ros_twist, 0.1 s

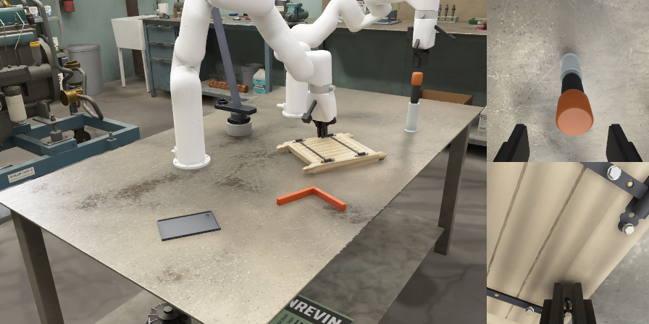R 349 45 61, 1 11 -99, -100 5 -1, 6. L 556 384 271, 0 0 -100, -2 -100 0, 62. Camera 1088 -1303 596, -58 71 -39, 78 62 -3

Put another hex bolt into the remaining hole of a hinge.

right_twist: {linear: {x: -0.003, y: -0.003, z: -0.006}, angular: {x: 0.00, y: 0.00, z: 0.00}}
right_gripper: {position: 0.000}
left_twist: {linear: {x: 0.000, y: 0.000, z: 0.000}, angular: {x: 0.00, y: 0.00, z: 0.00}}
left_gripper: {position: 0.062}
